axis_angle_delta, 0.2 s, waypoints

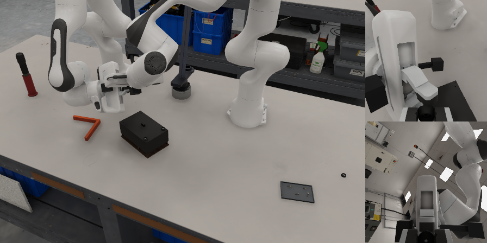R 403 -47 1036, -19 91 36, -53 -40 74, 18. L 412 -32 1052, -40 -65 -65, -74 64 -18, 17. Camera 1274 567 1697, -71 -31 -63, -41 91 1

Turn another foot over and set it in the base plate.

right position: 0.0 0.0 0.0; rotation: 0.20 0.66 0.72 0.1; gripper: 3.2
left position: 0.0 0.0 0.0; gripper: 0.0
